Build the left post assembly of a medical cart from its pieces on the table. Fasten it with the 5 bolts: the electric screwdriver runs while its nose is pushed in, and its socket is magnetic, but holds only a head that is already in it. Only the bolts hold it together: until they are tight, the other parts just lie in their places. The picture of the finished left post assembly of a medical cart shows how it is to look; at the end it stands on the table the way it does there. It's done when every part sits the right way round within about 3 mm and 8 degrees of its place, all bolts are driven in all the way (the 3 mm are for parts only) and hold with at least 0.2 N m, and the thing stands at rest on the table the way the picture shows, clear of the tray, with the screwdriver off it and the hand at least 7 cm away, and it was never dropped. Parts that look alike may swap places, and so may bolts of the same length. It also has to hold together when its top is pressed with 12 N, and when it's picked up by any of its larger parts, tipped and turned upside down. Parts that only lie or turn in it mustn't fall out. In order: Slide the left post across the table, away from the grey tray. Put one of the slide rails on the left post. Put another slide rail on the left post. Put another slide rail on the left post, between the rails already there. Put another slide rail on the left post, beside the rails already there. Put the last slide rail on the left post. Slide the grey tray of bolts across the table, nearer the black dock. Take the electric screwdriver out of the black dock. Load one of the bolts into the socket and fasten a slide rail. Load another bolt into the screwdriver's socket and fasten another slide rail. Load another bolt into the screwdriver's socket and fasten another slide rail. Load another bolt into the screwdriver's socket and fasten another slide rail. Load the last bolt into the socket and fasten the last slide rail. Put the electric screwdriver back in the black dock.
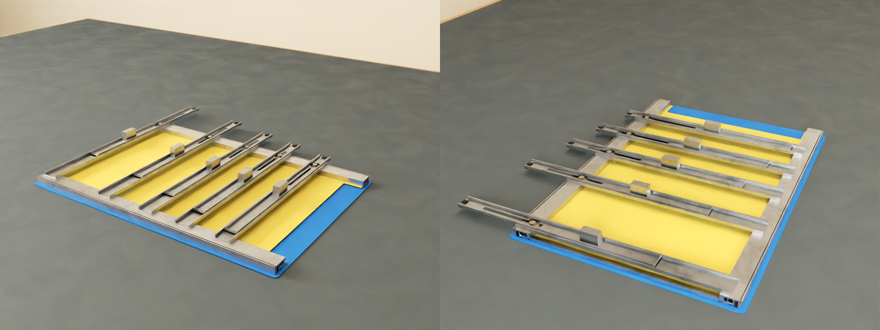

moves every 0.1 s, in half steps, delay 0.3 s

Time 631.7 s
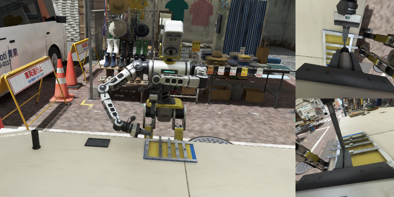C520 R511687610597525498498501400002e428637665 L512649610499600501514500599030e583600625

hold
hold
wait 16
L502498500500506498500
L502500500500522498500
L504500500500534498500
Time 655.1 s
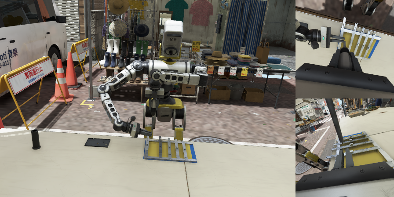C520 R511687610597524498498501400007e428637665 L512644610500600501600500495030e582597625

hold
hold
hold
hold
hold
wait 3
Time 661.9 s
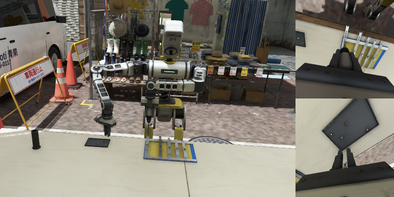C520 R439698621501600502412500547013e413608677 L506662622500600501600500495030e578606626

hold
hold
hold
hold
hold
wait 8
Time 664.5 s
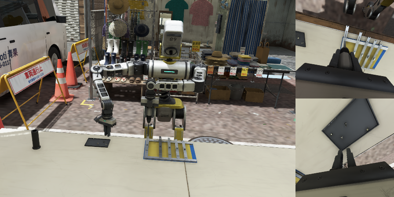C520 R439698621501600502412500547013e413608677 L506662622500600501600500495030e578606626

hold
hold
hold
hold
hold
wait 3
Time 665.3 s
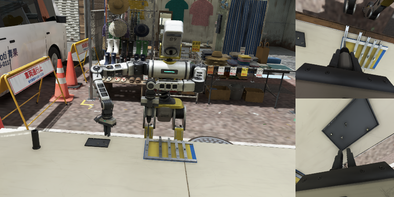C520 R439698621501600502412500547013e413608677 L506662622500600501600500495030e578606626

hold
hold
hold
hold
hold
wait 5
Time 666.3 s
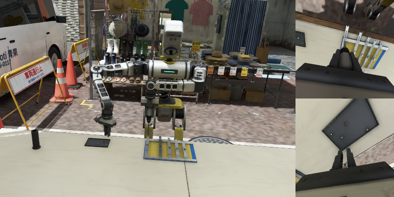C520 R439698621501600502412500547013e413608677 L506662622500600501600500495030e578606626

hold
hold
hold
hold
hold
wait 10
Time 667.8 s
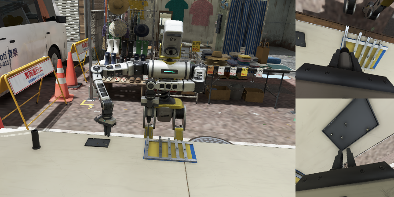C520 R439698621501600502412500547013e413608677 L506662622500600501600500495030e578606626

hold
hold
hold
hold
hold
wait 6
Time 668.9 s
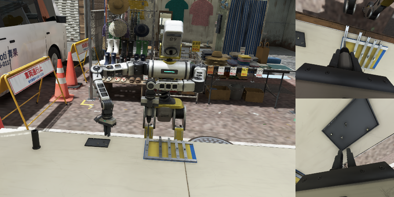C520 R439698621501600502412500547013e413608677 L506662622500600501600500495030e578606626

hold
hold
hold
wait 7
R500500500500500500503
R498502496 L500502500
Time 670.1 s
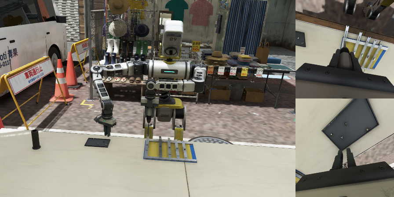C520 R439698621501600502412500547013e413608677 L506662622500600501600500495030e578606626

R496506492500502500493 L500506500
R494510486 L500512500
R495512482 L500514502
R493516480 L500516502
R491520482 L500514502
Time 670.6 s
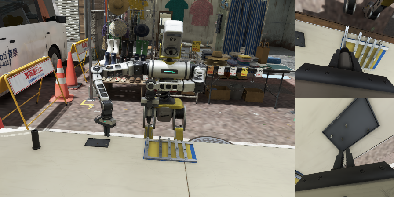C520 R439700619501600502412500548009e414608675 L506664622500600501600500495030e578607626

R492520486 L500512500
R494514490 L500508500
R496510496
R498508498 L500500500
R500508500
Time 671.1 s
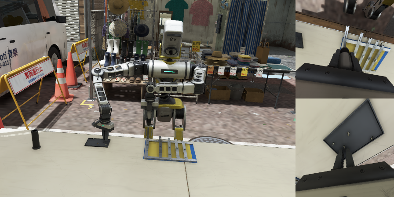C520 R437704615501600502412500548009e416611671 L506668622500600501600500495030e578609626

R500506502
hold
hold
hold
hold
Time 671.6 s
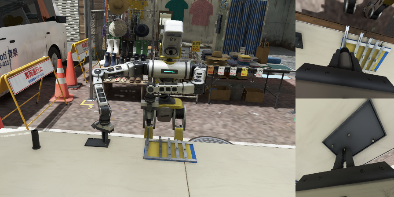C520 R437706615501600502412500548009e416611670 L506668622500600501600500495030e578609626

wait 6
R500502500
R500504500
R500506500
R500506500
R500508500
R500500500
hold
hold
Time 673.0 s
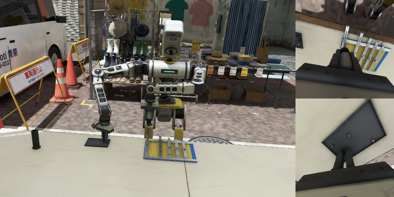C520 R437706615501600502412500548008e416611670 L506668622500600501600500495030e578609626

hold
hold
hold
R500500500500500500491
hold
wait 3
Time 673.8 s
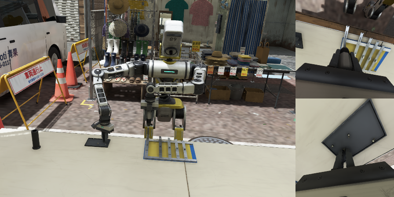C520 R437706615501600502412500548001e416611670 L506668622500600501600500495030e578609626

hold
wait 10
L500500500
L500502500
L500504500
L502504500
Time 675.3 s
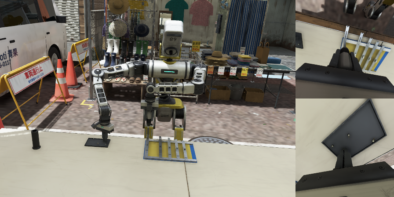C520 R437706615501600502412500548002e416611670 L506668622500600501600500495030e578609626

L502504500
L500506500
L498506500
L498506500
L500498500
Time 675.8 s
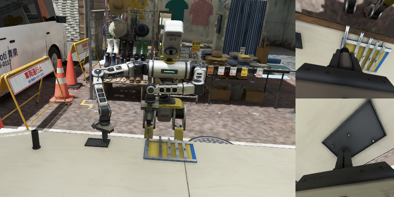C520 R437706615501600502412500548002e416611670 L506670622500600501600500495030e578610626

hold
hold
hold
hold
hold
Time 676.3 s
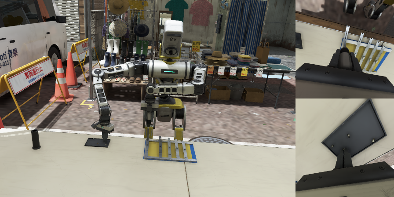C520 R437706615501600502412500548002e416611670 L506670622500600501600500495030e578610626

hold
hold
hold
hold
hold
hold
L500500500
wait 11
L500504500
L500510500
L500514500
L500514500
hold
hold
L500512500
hold
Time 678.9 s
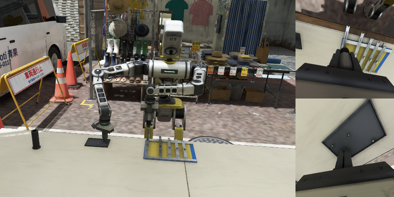C520 R437706615501600502412500548002e416611670 L506671622500600501600500495030e578610626

hold
L502512500
L502514500
hold
hold
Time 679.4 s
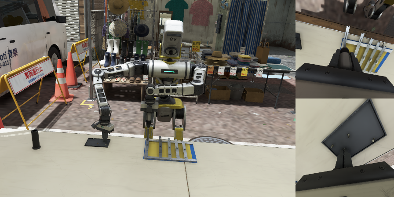C520 R437706615501600502412500548002e416611670 L506671622500600501600500495030e578610626

hold
hold
hold
hold
hold
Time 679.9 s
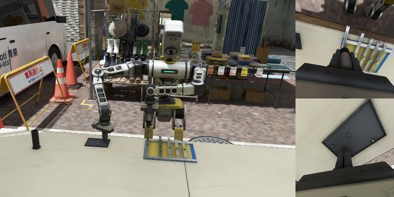C520 R437706615501600502412500548002e416611670 L506671622500600501600500495030e578611626

L500514500
hold
hold
hold
hold
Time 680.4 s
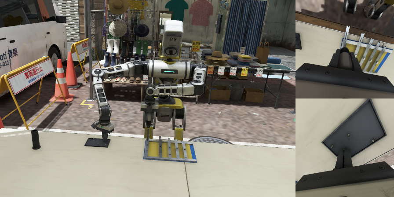C520 R437706615501600502412500548002e416611670 L506671622500600501600500495030e578611626

hold
hold
hold
hold
L500514498
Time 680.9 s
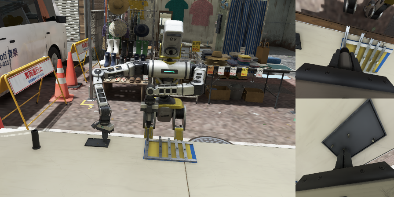C520 R437706615501600502412500548002e416611670 L506671622500600501600500495030e578611626

hold
hold
hold
hold
hold
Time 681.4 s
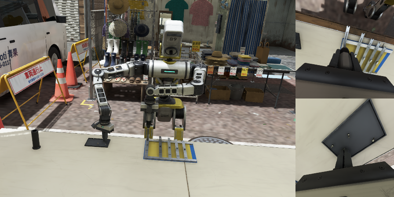C520 R437706615501600502412500548002e416611670 L506672622500600501600500495030e578611626

hold
hold
hold
Le498480498
hold
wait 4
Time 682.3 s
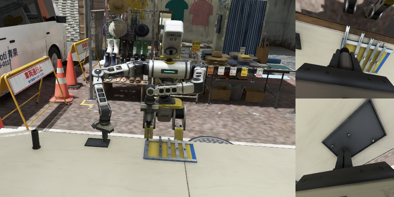C520 R437706615501600502412500548002e416611670 L506672622500600501600500495030e577608626

hold
L502512500
R500496500 L502510500
R500488500 L500506500
R504478498500496498500 L500500500
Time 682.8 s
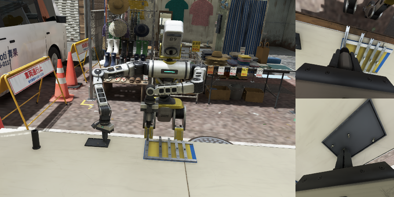C520 R437706615501600502412500548002e416611670 L506672622500600501600500495030e577608626

R510470496498492494500 L500492500
R522468495496484488500 L500478498
R538468495497472482500 L500460498
R554472496493462476500 L500438498
R564482496491452470500 L502426496
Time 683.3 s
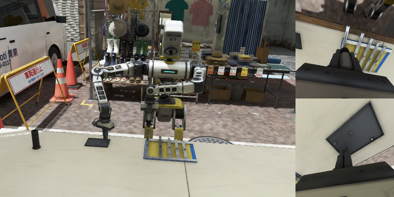C520 R440699614507600500408506539002e415610673 L506668622500600501600500495030e578606626

R568486496487448468500 L502416492
R572486497483448465500 L504412492
R574486497479448465500 L509418484
R574486495477448465500 L511430474
R572486497473450465500 L513450464
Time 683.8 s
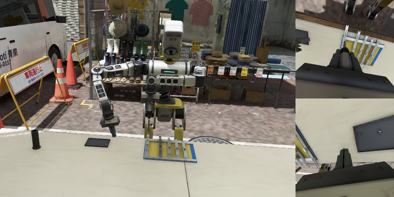C520 R456694613533594499406533498002e414610674 L507649621500600501600500495030e579596626

R572484497469452465500 L515468461
R572482495467456465500 L513484466
R572482493465458467500 L511494474
R572482495461460467500e510522488 L506498486
R572482497457462464500
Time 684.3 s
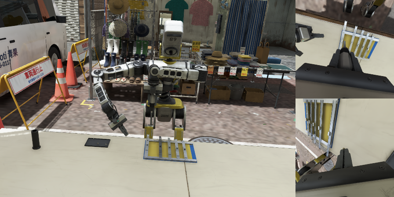C520 R476690612563578498433553448002e416615672 L510637612500600501600500495030e581590626

R572482497455464464500
R570486498453466466500 L500500500
R570490498451470466500 L500502500
R566496498449474466500 L498506500
R556502498453480470500 L498510500
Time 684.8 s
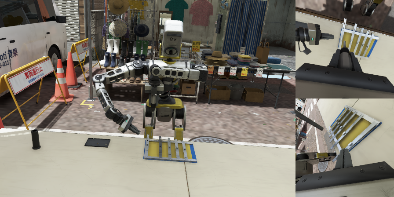C520 R498685610587550498477536409002e420624669 L511637610500600501600500495030e581590626

R544508498461484475500 L500512500
R532508497471488481500 L502510498
R522506499478494487500 L502508498
R512504498488498494500
hold
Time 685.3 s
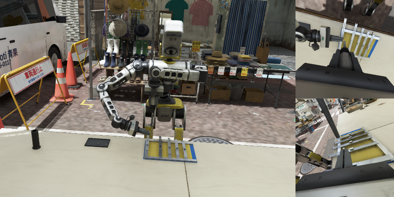C520 R510686610596527498497506400002e427638667 L511640610500600501600500495030e581591626

R500500500
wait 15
L500502500
L500506500
L500512500
L500516498
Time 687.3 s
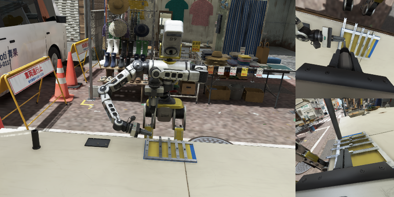C520 R511686609597525498498501400002e429640668 L511640610500600501600500495030e581592626

L502520498
L502520498
L500516500
L500510498
L500506498
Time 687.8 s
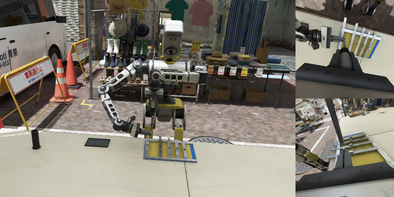C520 R511686609597525498498501400002e429640668 L511646609500600501600500495030e582594625

hold
L500500500
hold
hold
hold
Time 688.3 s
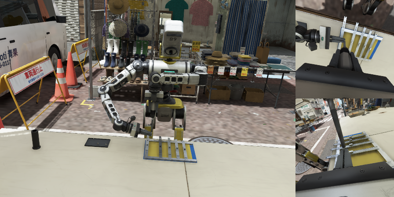C520 R511686609597525498498501400002e429640668 L511648609500600501600500495030e582595625

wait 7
L500500502
L500502502
L500504502
L500504502
L498502502
L498502500
L500504500
R500498500
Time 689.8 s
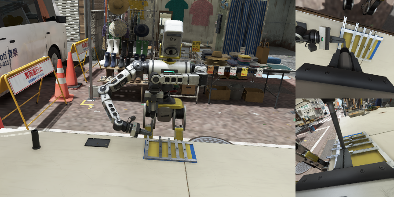C520 R511686609597525498498501400002e429640668 L511649610500600501600500495030e582596625

R500498500 L500498500
hold
L500498500
hold
hold
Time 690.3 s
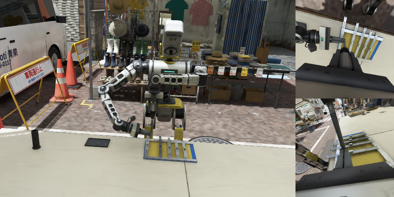C520 R511686609597525498498501400002e429640668 L511649610500600501600500495030e581596625

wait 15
L502500500500494500500
L504500498500478500500
L504502500500466500500
L504500500500462498500
L502498502500460498500
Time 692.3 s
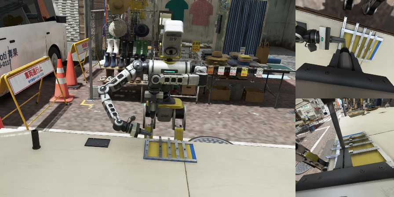C520 R511686609597525498498501400002e429640668 L511649609499600501600501502030e582596625

L500498500500460498500
L498498500500462498500
L498498498500462498500
L500498498500462498500
L502498498500460500500
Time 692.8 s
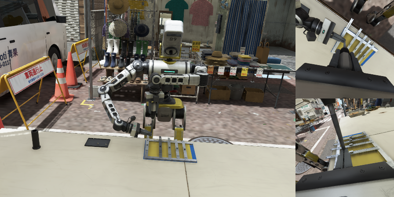C520 R511686610597525498498501400002e429640668 L512649610499600501594500535030e582596625

L504498500498460500500
L502498502498462498500
L500498502500462498500
L498500502500462498500
L498500502500462498500
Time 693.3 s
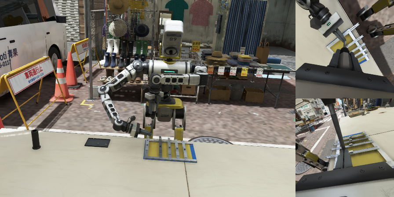C520 R511686609597525498498501400002e429640668 L511649610499600501572500569030e583596625

L498498500500462498500
L500498500500460500500
L502498500500460500500
L504500500500462500500
L502500500500462500500
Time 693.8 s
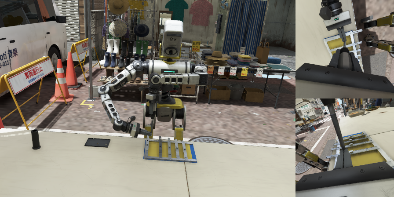C520 R511686610597525498498501400001e429640668 L511649610500600501546500589030e582595625

L502498500500468498500
L502498500500482498500
hold
hold
hold
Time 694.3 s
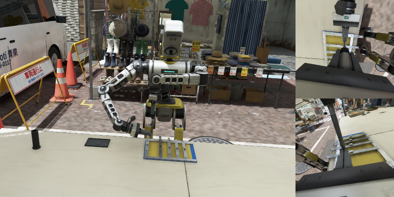C520 R511686610597525498498501400001e429640668 L511649610499600500514500599030e583595625

hold
hold
hold
hold
hold
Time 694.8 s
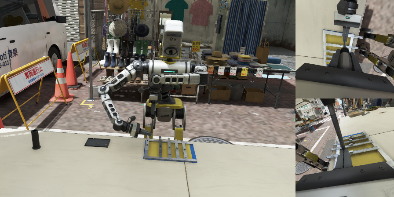C520 R511686610597525498498501400001e429640668 L511649609499600500513500599030e583595625

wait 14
R500500500500500500514
R500500500500500500507
hold
hold
hold
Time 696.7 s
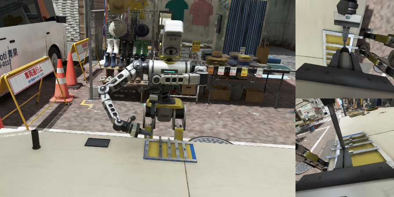C520 R511686609597525498498501400007e429640668 L512649609499600500514500599030e583595625

L500494502
L500490502
L498488500
L498486500
L498482500
L500482498
